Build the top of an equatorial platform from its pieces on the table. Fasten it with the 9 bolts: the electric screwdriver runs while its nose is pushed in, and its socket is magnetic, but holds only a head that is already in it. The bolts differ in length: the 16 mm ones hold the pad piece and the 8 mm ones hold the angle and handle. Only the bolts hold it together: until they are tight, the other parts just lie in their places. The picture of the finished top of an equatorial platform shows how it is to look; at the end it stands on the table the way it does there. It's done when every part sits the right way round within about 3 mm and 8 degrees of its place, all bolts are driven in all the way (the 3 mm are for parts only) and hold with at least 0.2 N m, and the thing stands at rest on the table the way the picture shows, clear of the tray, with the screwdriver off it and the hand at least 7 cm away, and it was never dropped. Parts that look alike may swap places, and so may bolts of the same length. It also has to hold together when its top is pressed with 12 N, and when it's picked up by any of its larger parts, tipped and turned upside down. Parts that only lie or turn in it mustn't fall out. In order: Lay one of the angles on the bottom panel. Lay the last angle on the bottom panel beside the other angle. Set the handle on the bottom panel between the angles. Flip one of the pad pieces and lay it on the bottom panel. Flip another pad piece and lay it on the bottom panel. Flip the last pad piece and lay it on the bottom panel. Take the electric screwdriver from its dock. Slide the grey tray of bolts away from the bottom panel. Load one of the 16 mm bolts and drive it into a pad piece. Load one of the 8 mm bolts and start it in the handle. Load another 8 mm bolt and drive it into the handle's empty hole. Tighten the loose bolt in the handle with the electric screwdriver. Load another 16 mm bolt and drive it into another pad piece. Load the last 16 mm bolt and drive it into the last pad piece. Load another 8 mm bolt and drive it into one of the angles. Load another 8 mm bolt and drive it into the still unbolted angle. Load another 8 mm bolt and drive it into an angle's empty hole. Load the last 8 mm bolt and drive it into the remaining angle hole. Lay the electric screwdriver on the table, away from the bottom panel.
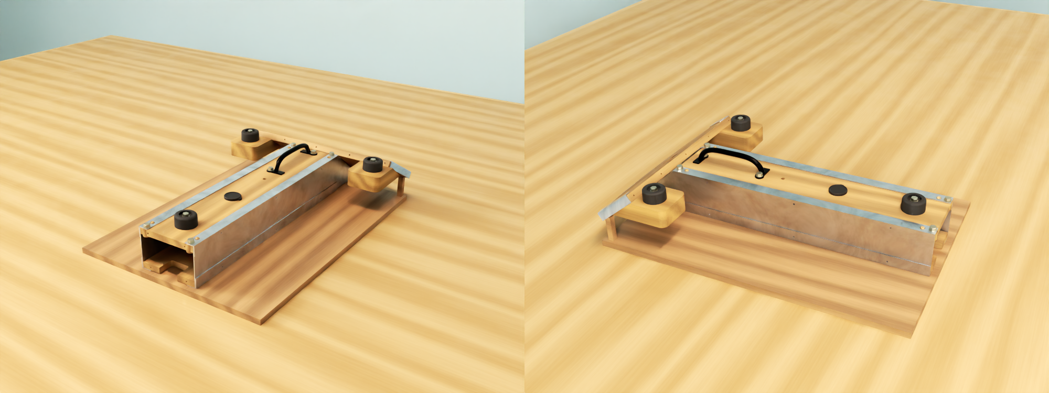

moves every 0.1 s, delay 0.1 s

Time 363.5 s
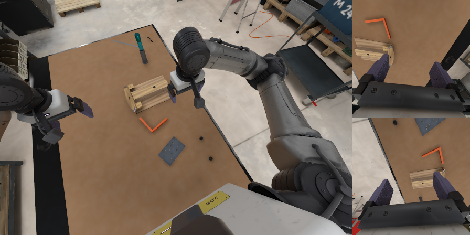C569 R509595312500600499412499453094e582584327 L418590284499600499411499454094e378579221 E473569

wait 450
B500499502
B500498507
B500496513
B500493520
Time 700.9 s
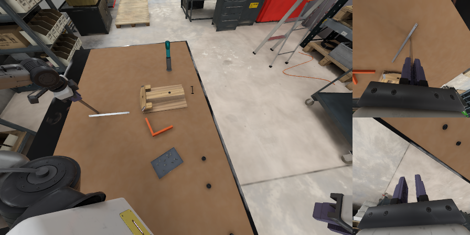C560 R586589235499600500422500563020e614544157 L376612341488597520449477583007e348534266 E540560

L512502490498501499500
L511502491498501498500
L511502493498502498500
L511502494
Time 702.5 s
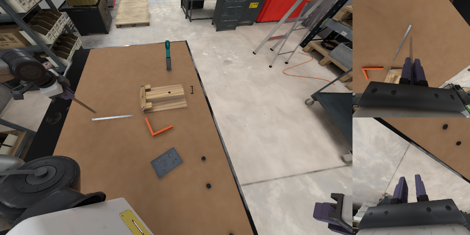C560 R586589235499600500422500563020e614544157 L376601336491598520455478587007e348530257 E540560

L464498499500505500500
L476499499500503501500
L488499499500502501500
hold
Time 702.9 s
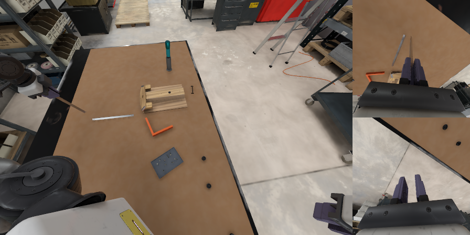C560 R586589235499600500422499563020e614544157 L361600335493598520462479590007e347532251 E540560

L500500500
hold
hold
hold
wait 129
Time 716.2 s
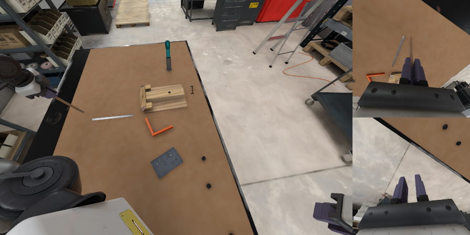C560 R586589235499600500422500563020e614544157 L360600335492598520463478590007e347532250 E540560

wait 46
R500500500500500500504
R498501502500498501500 L500498500
R495502505501495503500 L500495500
R490504512503491505500 L500490500
R485506518504486508500 L501487500
R479509525506480511500 L502483500
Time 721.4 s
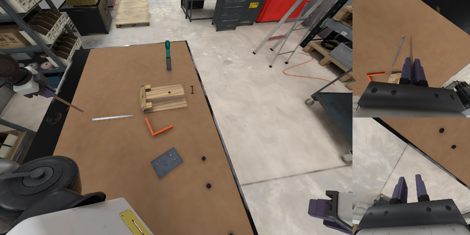C560 R584590238495600501418495556024e614544159 L360597335493598520463478590007e347531250 E540560

R474511531509476513500 L503478500500501499500
R470513532511474514500e504510526 L507479499498503499500
R468514531513473515500 L513483499497504499500
R467514531515473514500 L523489497496507499500
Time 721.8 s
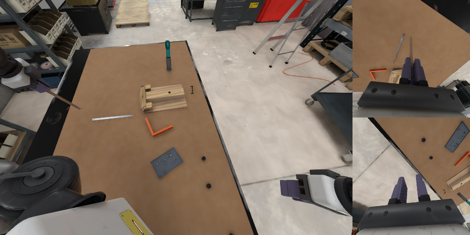C560 R573594250475596508406474524024e616548170 L362589335494598519465480591007e348529249 E540560

R468512531517474514500 L532494494494510498500
R469511533518475513500e501523527 L540499493492513498500
R470511535520476513500 L546502493491515497500
R470511534521478512500 L547503492492515496500
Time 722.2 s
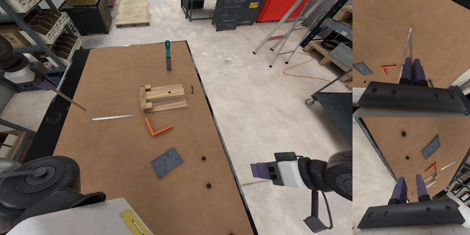C560 R561599263451586515413455479024e619556182 L379584335498599511479488597007e352526256 E540560

R470511531521479511500e497530527 L545503491492514496500
R471513526519483509500 L545503492492514496500
R473513522516487507500 L547503493492515495500
R478512517512491505500 L547503493492515494500
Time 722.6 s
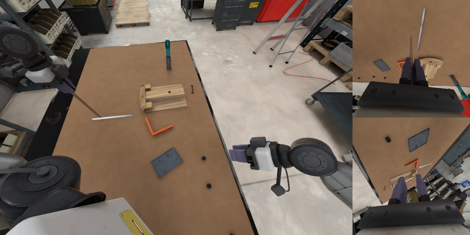C560 R549603276433571521434454440024e617568194 L399585332504600499501501600007e352527266 E540560

R483510511507495503500 L547502492493514494500
R489507506503498502500 L548503491493514494500
R494505503 L549505490493514493500
R497503502 L551506491493514492500
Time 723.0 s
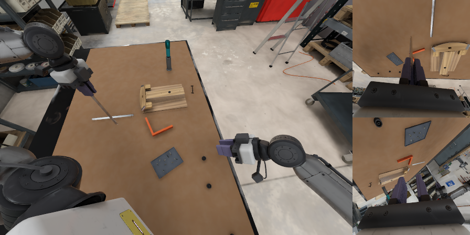C560 R541607282427564522442459429024e615576201 L420586328510598486524511596007e355533282 E540560

L553505492493515492500
L551503494493514492500
L547502494494513492500
L546501492494513491500e528550544
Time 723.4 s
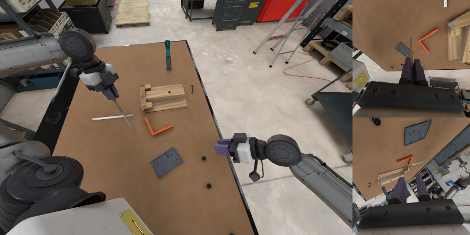C560 R540608282427564522442459429024e615577201 L442588325517595473546517587007e361549303 E540560

R500500499 L547500491494514490500e537553543
L548501492495513490500e543552539
L548503492495512490500
L548504491495512490500
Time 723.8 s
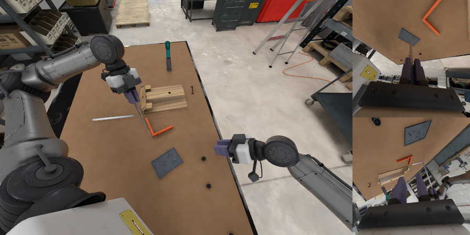C560 R537611282427564521443459429024e613579202 L459591320523589461564516575007e374574319 E540560

L547504491495513489500
L548504491496513488500
L549504491496512488500
L548504491495511488500
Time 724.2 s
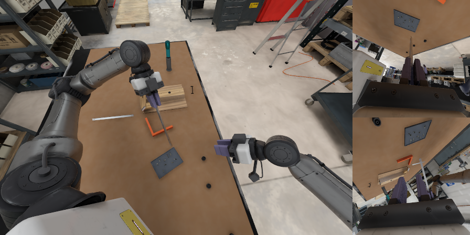C560 R537610282426564521443459429024e613578202 L480592316529581450579509560007e395590330 E540560

L546504491496510487500
L544504492497510487500
L543503493497510488500e540515502
L539502495497509489500
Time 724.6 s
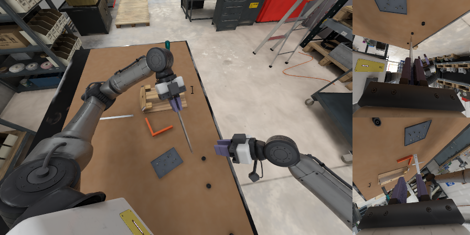C560 R537610282426564521443459429024e613578202 L501594313534572439589497546007e416601333 E540560

L532501497497507491500
L522501497498504493500
L514501497499502495500
L507500498
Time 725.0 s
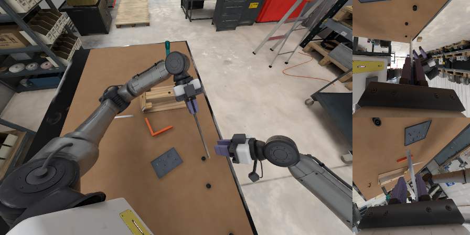C560 R537610282427564521443459429024e612578202 L515595311536565433592486536007e429605333 E540560

L502500499500501499500
L500500500
hold
hold
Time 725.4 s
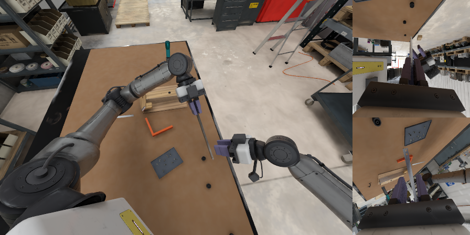C560 R537610282426564521443459429024e613578202 L517595310537563432592484534007e431606333 E540560

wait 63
R498502501
R495505503
R490508505
R487510506500500499500
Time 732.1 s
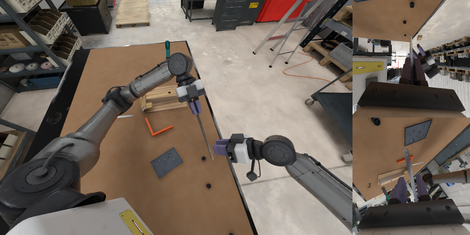C560 R536612282426564521443459429024e612579203 L517595310537564432592484534007e431606333 E540560

R488510505
R490509503
R494506501
R497503501
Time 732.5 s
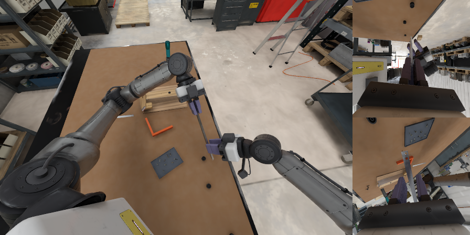C560 R531616284427565521443459429024e610581207 L517595310537564432592484534007e431606333 E540560

R498501501
hold
hold
hold
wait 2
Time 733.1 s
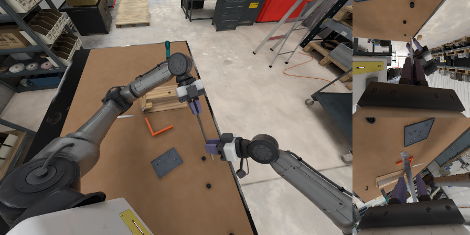C560 R530616285427565521443459429024e610581208 L517595310537564432592484534007e431606333 E540560

hold
hold
hold
hold
hold
hold
hold
hold
R500501499
R500502499
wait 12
R500500500500501500496
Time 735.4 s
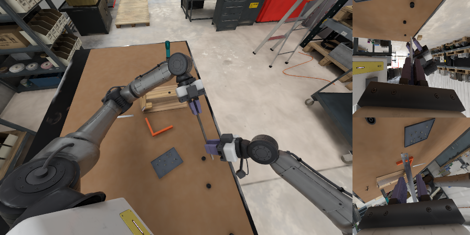C560 R530617284427565521443459429024e610581208 L517595310537564432592484534007e431606333 E540560

hold
R501500499500500500500
hold
R500500500500500500496
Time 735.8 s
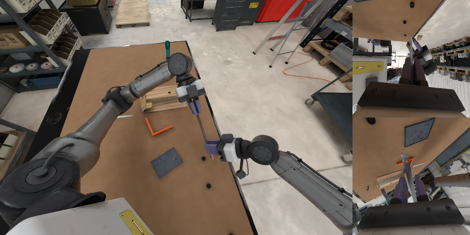C560 R530617284427565522442459429020e610581207 L517595310537564432592484534007e431606333 E540560

hold
R500500500500500500496
R500500500
R500500500500500500497
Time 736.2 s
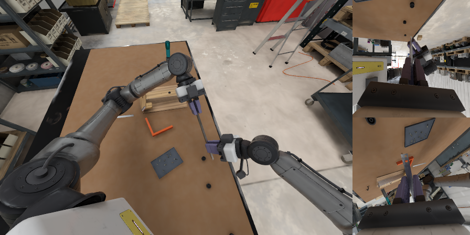C560 R530617284427565522442459429012e610581207 L517595310537564432592484534007e431606333 E540560

hold
hold
hold
R500500500500499500497
hold
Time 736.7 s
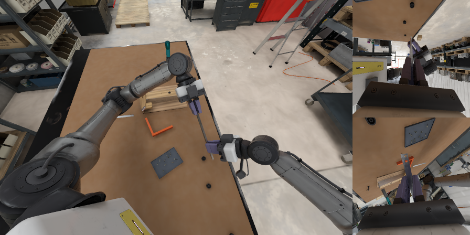C560 R530617284427565522442459429010e610581207 L517595310537564432592484535007e431606333 E540560

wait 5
L500500500500500500517
hold
hold
hold
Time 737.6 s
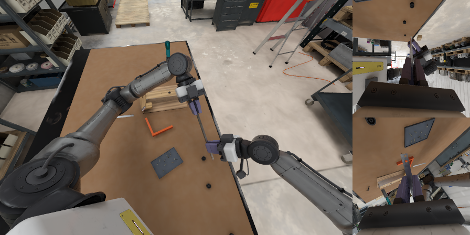C560 R530617284427565522442459429010e610581207 L517595310537564432592484535008e431606333 E540560

R500500500501500500500
hold
L500499500
L499498502
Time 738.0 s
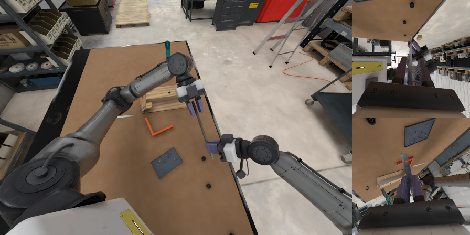C560 R530617284427565522443459429010e610582207 L517595310537564432592484535024e431606333 E540560

L498495505
L496491509
L494487512
L491484516
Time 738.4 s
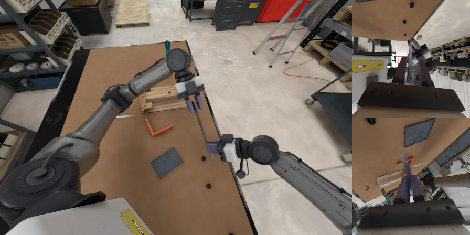C560 R530617284427565522443459429010e610582207 L516592313537564432592484535024e431605333 E540560

L488482519
L489483518
L492486515
L495490510
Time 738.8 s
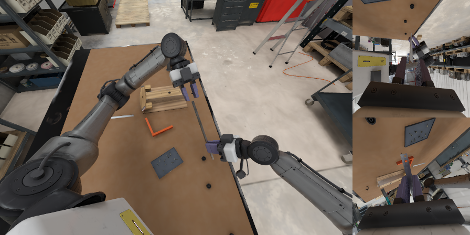C560 R530617284427565522443459429010e610582207 L511585321537564432592483535024e429600335 E540560

L498494506
hold
hold
hold
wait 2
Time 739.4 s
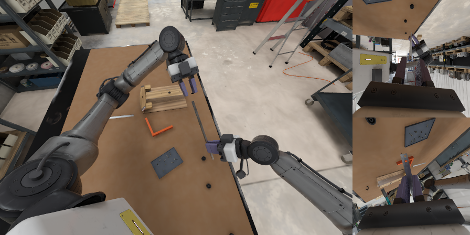C560 R530617284427565522443459429010e610582207 L510582323537564432592484535024e429598336 E540560

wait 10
B500500505
B501500513
B501499523
B501498532
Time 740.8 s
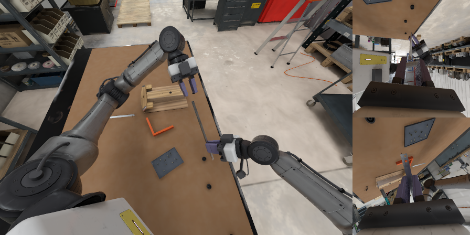C560 R530617285427565521443459429010e610582208 L509583323537564432592484535024e428598336 E540560

B502498541
B503498549
B503498556
B502497562
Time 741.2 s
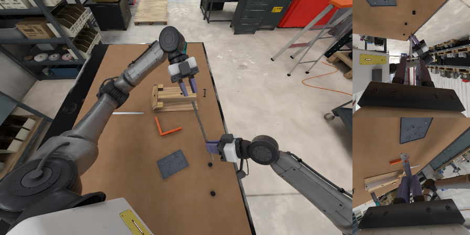C560 R533613285427565521444459428010e614578210 L512579324538564433592484536024e431594336 E540560

B502496568
B503496573
B503496577
B502496579
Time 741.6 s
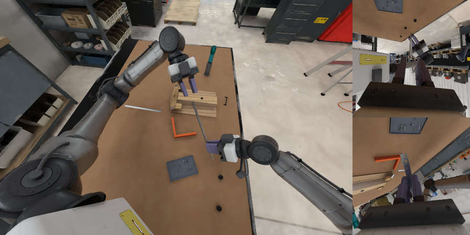C560 R531623287426565520444459427010e613587212 L510588325539564433591484537024e428604336 E540560

B502495579
B502495579
B502495579
B502495577
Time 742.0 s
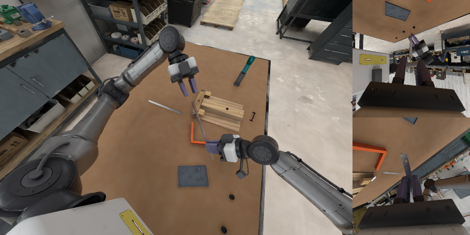C560 R532618286426565520444459428010e614583211 L512584324538564433592484537024e430599335 E540560

B501495574
B500496569
B500496563
B500496557
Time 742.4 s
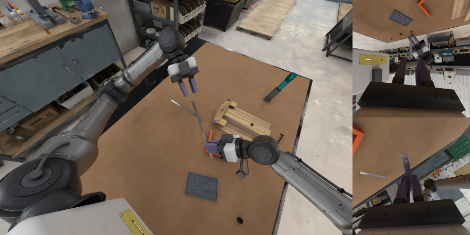C560 R531620286427565521444459428010e612585211 L510586325538564433592483537024e429601336 E540560

B500497550
B500498542
B500498533
B500498525
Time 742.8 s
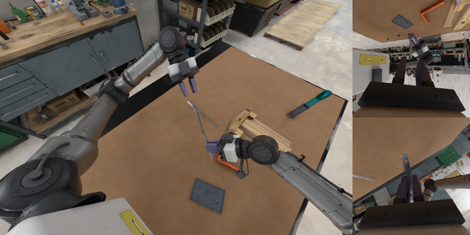C559 R534619289427565521444459428010e615584212 L513585327538564433592483536024e432600339 E540560

B500499515
B500500506
hold
hold
